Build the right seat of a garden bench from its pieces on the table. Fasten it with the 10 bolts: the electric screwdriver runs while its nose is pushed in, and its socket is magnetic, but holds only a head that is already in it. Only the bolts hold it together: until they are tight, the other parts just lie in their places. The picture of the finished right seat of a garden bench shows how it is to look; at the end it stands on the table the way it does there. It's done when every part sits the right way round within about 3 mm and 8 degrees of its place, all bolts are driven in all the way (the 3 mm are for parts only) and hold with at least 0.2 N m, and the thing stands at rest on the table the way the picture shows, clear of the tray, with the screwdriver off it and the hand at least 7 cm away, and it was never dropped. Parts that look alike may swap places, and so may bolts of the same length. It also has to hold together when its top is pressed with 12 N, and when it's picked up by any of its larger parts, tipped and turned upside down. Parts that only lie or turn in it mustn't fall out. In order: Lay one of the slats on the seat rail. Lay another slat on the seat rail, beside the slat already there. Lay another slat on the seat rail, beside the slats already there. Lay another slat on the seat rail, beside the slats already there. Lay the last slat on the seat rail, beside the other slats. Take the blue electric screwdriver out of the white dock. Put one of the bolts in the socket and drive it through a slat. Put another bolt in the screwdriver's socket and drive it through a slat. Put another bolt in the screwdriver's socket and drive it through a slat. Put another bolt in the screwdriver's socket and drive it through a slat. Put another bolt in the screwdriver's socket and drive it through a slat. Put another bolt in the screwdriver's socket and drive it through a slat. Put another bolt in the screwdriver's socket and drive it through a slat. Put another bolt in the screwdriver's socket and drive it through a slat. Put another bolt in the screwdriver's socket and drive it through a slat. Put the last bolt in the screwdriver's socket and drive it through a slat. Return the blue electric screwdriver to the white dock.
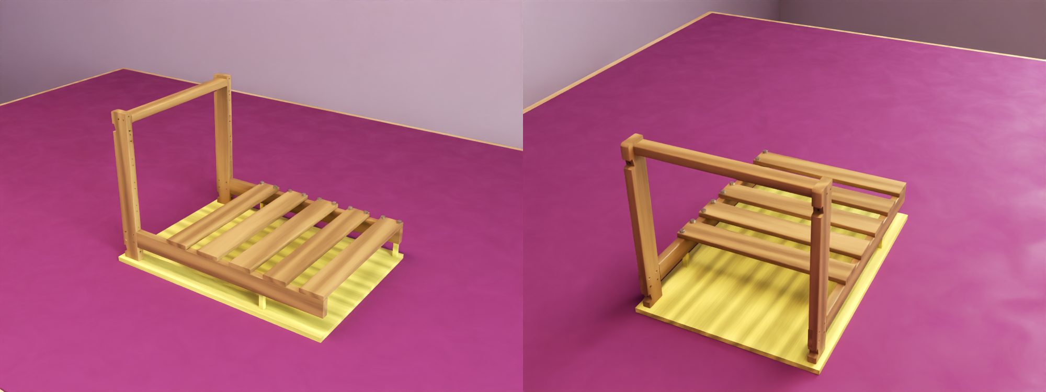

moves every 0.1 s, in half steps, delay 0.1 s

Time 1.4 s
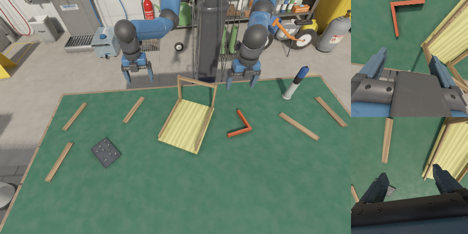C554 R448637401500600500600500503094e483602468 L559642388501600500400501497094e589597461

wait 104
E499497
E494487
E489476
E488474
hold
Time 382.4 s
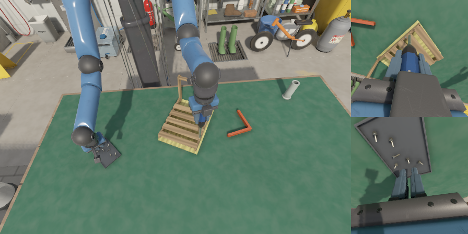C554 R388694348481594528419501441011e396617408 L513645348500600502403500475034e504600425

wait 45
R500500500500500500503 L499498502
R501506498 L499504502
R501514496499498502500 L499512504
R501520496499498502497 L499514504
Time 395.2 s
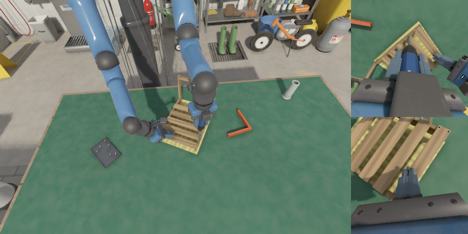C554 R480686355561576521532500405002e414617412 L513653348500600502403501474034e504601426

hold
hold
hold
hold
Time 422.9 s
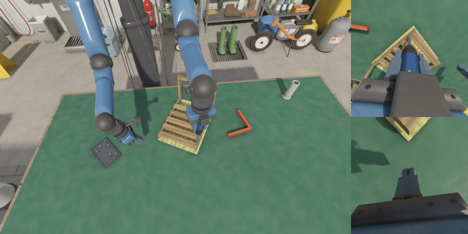C554 R445687350538591514549493413002e403623419 L510652343500600501403500474034e503595421

R602484511517516476500
R597484512515514480500
R591484512514512484500 L500510500
R575490510511510487500
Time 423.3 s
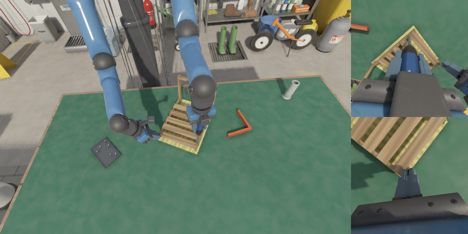C554 R467683353554582519537497407002e409620416 L511652343499600501403500474034e503595421

R555500506508506490500
R533510503
R515514499501502498500 L499510502
R504516499
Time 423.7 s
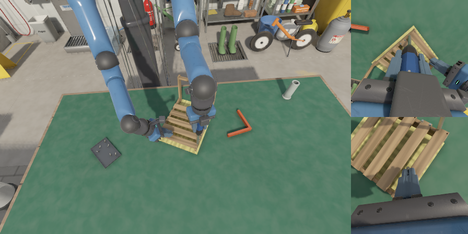C554 R480683355561576522533501405002e413617413 L511652343499600501403500474034e503595421

R500516500
L500510500
R501504498
L500510500
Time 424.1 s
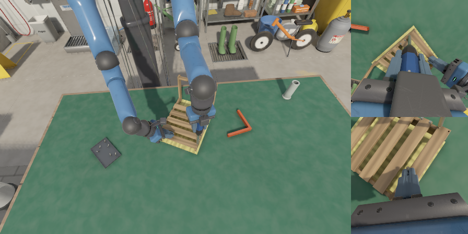C554 R480686355561576521532501405002e414617412 L510652343500600501403500474034e503595421

hold
hold
L500512500
hold
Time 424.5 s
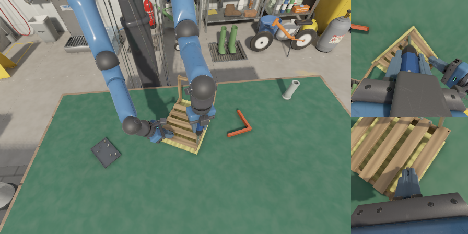C554 R480686355561576521532501405002e414617412 L510652343500600501403500474034e503595421

hold
hold
hold
hold
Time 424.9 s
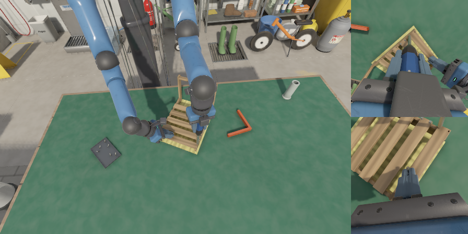C554 R480686355561576521532501405002e414617412 L510652343500600501403500474034e503595421

hold
hold
hold
hold
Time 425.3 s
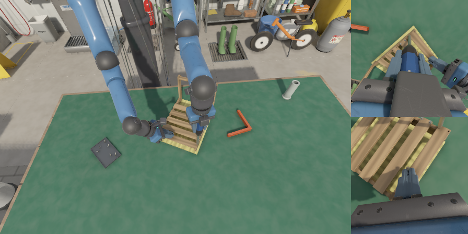C554 R480686355561576521532501405002e414617412 L510652343500600501403500474034e503595421

L500510500
hold
hold
hold
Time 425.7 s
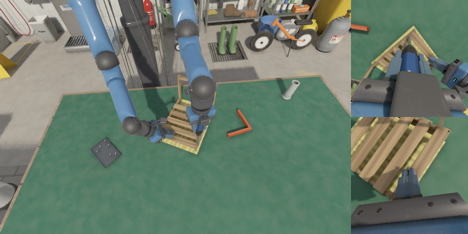C554 R480686355561576521532501405002e414617412 L510652343500600501403500474034e503595421

hold
hold
L500510500
hold
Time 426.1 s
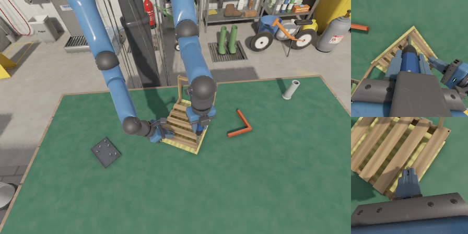C554 R480686355561576521532501405002e414617412 L510652343500600501404500473034e503595421

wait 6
L500508500
L500502500
R501506498 L500494500
L500480500
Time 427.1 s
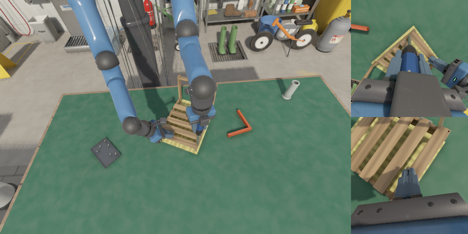C554 R480686355561576521532501405002e414617412 L510652343500600501403500474034e503595421

L500466500
L500466500
R499504502 L500478500
R499498502 L497486501
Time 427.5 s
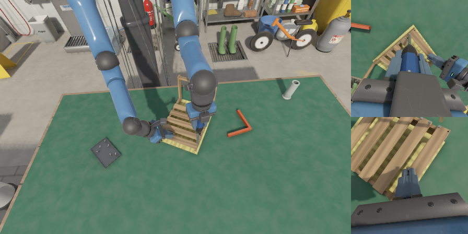C554 R480686355561576521532501405002e414616412 L510647343499600501403500474034e503595422

R497488503 L492490506499500502500
R492478506 L478496520497500508500
R482474511 L464498537496500513500
R463476523501500496500 L452500555493498521500
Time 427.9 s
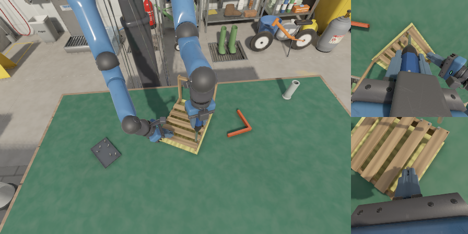C554 R480683355561576521532501405002e413618414 L508645345497600500404497474034e502598424

R444480534502500494500 L442502567492496529500
R427488541503498492500 L435506569490496535500
R418496542503498492500 L433508568489498539500
R418516542503500492500 L435514569488498540500
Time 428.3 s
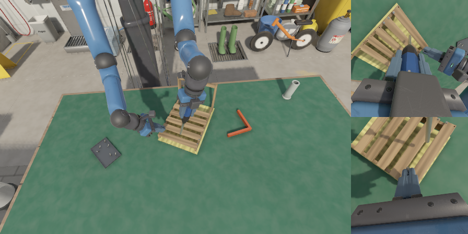C554 R468679361563574522532500405002e405625424 L496646358477597493407476473033e501613438

R423532541503500492500 L436516569489496539500
R435538537503500492500 L439516568490496537500
R445538532 L443514563491498533500
R461528523501500498500 L449516550494498525500
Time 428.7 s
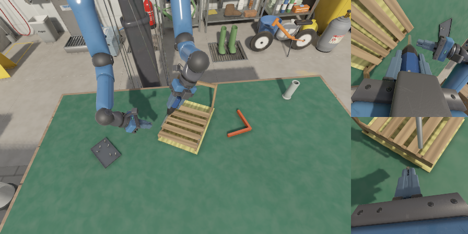C554 R451685370568570523532500405002e398630434 L482650373451586484418448474034e500625457

R477518513 L459516535496500518500
R490508505 L473516518499500510500
L484514505
L492508499
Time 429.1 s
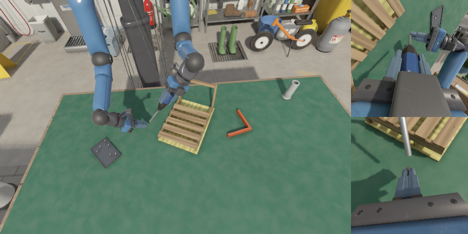C554 R445689373569569523532500405002e396630437 L473654381440578481426437476034e499629468

hold
hold
hold
hold
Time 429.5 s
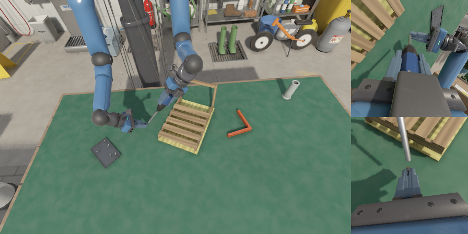C554 R446689373569569523532500405002e396630437 L472655381440577481427437476034e498630469

hold
hold
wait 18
L497500501
L492504504
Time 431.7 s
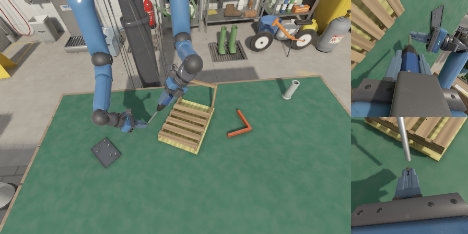C554 R446689373569569523532500405002e396630437 L472655381440577481427437476034e498630469

L488506504
R497498501 L489506502
L491506501
hold
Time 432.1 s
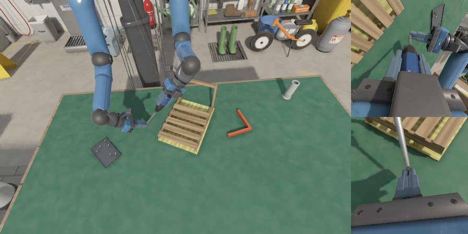C554 R445689373569569523532500405002e396631437 L469657381440577481427437476034e498630470

hold
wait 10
L497498501
L496500501
L496502499
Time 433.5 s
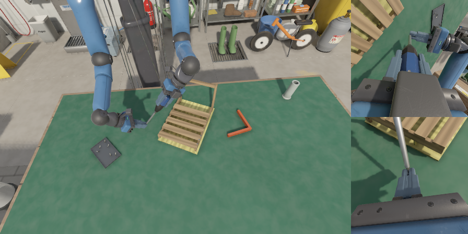C554 R445689373568569523532500405002e396631438 L469657381440577481426437476034e497630470

R502498501 L494506498
R502496501501498498500 L491508497
R502496501 L490508499
R504496501501500498500 L492508499
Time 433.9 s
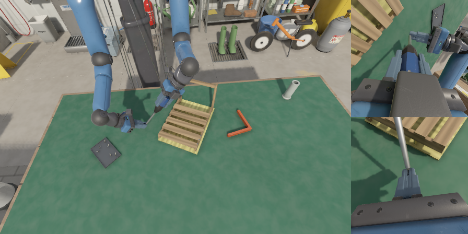C554 R445689373568569523532500405002e396630437 L468658381439577481427437476034e497630470

L496506501
L499498502
L503492503
L501494503
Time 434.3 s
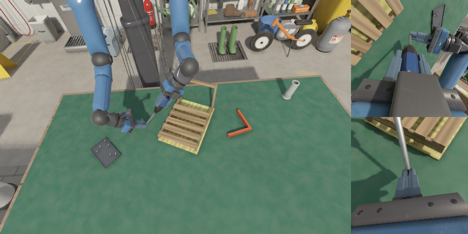C554 R445689373568569523532500405002e396630437 L468658381440578481426437476034e497630470

hold
R500498500
hold
hold
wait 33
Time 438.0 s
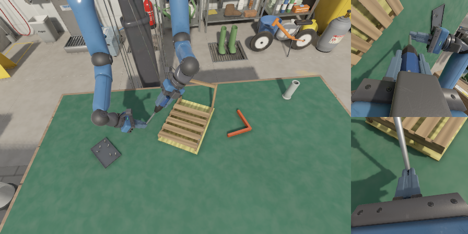C554 R445689373569569523532500405002e396630437 L468658381440578481426437476034e497630470

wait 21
R500498500500500500514
R502500501500500500507
hold
hold
L500496500
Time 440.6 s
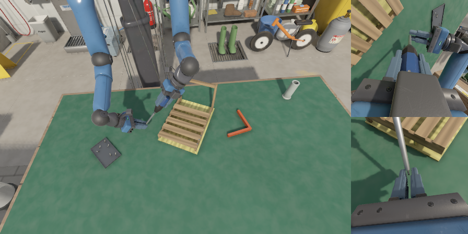C554 R445689373568569524532500405007e396630437 L468658381440577481426437476034e497630470

R494496498
R489490496500500500504
R480488489501504503500 L505494497
R470488483506508508500 L513488487501500496500
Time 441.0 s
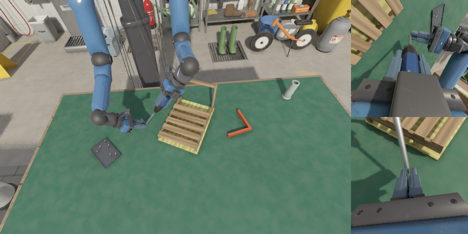C554 R444688372568569523532500405007e395630437 L468658381439577481427437476034e497630470

R458494473513516519500 L524480474503502491500
R445500462518530529500 L537468460503502484500
R443504457519538536500 L546458446505502479500
R445504458520542541500 L553452438508502471500
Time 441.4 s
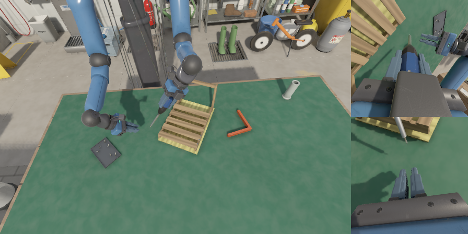C554 R434687366560578520514515402011e394629434 L475653374447583484421445475033e498627462

R447504463518546540500 L558454433509502467500
R448502466514548539500 L564460431510502465500
R446502465512550538500 L566468429510504463500
R447502463509550537500 L567476428508504463500
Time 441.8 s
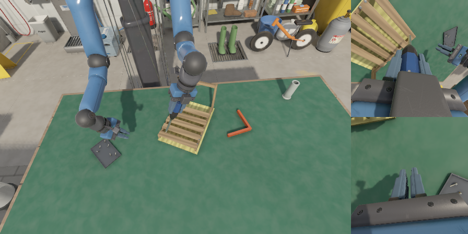C554 R422688357540591513473526407011e394628430 L488644359469595492409468473034e500616442

R447502463506552538500 L567484426507504467500
R448502461502552537500 L567488426508502469500
R444504460499552534500 L558494435506502475500
R442502459498552531500 L543500447504502482500
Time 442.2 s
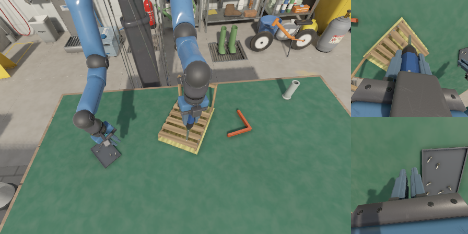C554 R410689348518598506433516427011e395626426 L503641343493600500404494474034e501598423

R450506466496542524500 L528508467501502490500
R462514476494528517500 L513514486
R475522487497516509500 L503514499
R489524494499506504500
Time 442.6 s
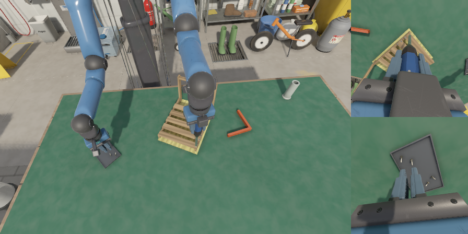C554 R400692341502600501414502449011e395624421 L508644336500600501403500475034e502586415

R499518497
R500508500 L498498499
hold
hold
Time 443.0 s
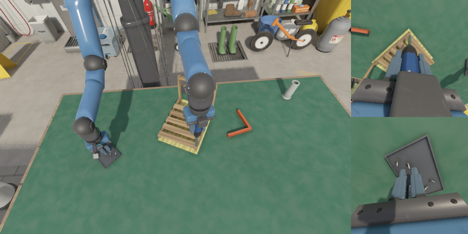C554 R399695341501600501414502450011e395624420 L508644336500600501403500475034e502586416

hold
hold
hold
hold
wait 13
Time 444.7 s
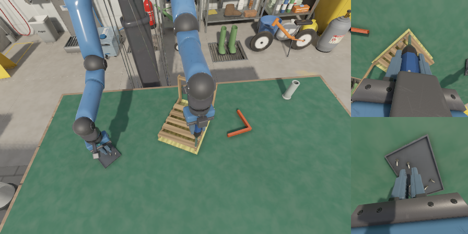C554 R399695341501600501414502450011e395624420 L508644336500600501403500475034e502586416

hold
hold
hold
hold
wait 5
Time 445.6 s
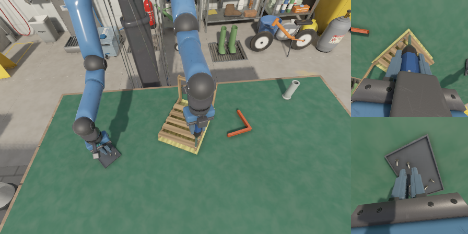C554 R399695341501600501414502450011e395624420 L508644336500600501403500475034e502586416

hold
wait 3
R502500501500500500503
R500506500 L501502503
R500512500499500502500 L501510504
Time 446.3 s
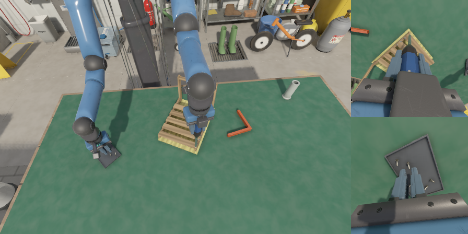C554 R399695341501600501414502450011e395624420 L508644336500600501403500475034e502586416

R500518500 L502514507
R500520500499502502503 L501512509
R499518502500502500497 L500510506
R500514500 L499508502
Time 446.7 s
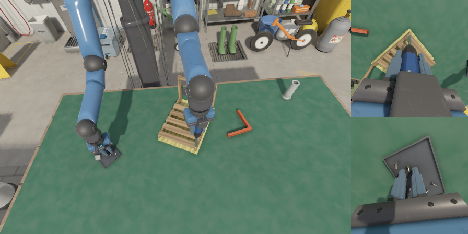C554 R399699341500600501413500450014e395623419 L508647337500600501403500475034e502588417

R500508500 L499504502
R500502500 L499504502
hold
L500506500
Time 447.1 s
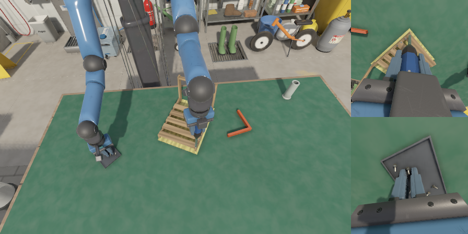C554 R399701341501600500413501450011e395623418 L508649338500600501403500475034e502588417

R499502502500500500497
R499502502500500500507
R500502500500500500497
hold
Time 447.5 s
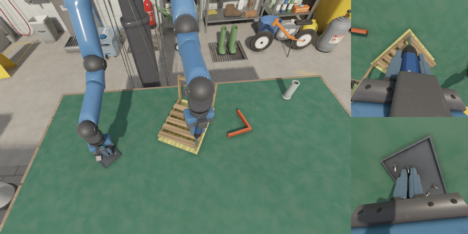C554 R399701341501600500413500450007e395623418 L508649338500600501403500475034e502587417

R500502500500500500497
hold
hold
R500502500502500501497
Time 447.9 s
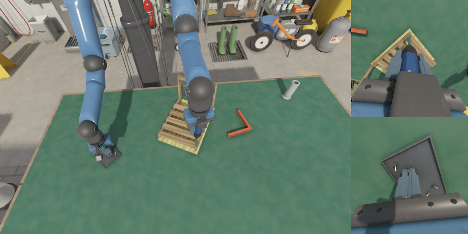C554 R399701341501600500413500450002e395623418 L508649338500600501403500475034e502587417

R500498500
R500490500500500500500
R500480500498500499507
R500476500500500500500
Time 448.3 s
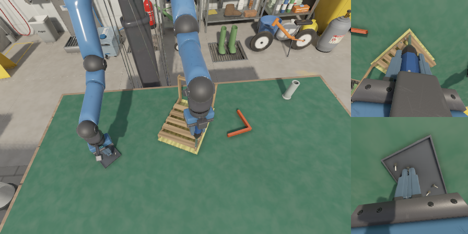C554 R399700341500600501413501450002e395623418 L508649338500600501403500475034e502587417

R499480502500500500507
hold
R500498500
hold
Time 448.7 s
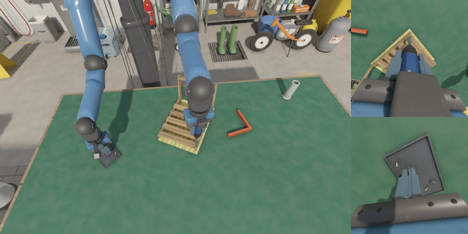C554 R399696341500600500413500450002e395624420 L508649338500600501403500475034e502587417

hold
hold
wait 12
L499498502
L499492502
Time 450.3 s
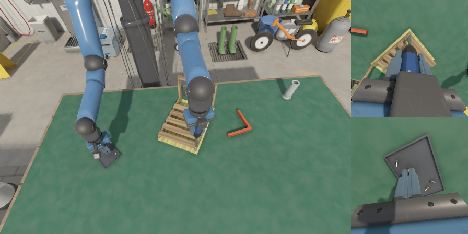C554 R399696341500600500413500450002e395624420 L508649338500600501403500475034e502587417

L500492500
hold
L499498502
L499502502
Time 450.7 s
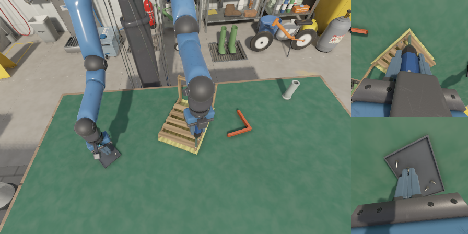C554 R399696341500600500413500450002e395624420 L508648338500600501403500475034e502588417

L499504502
L500504500
hold
hold
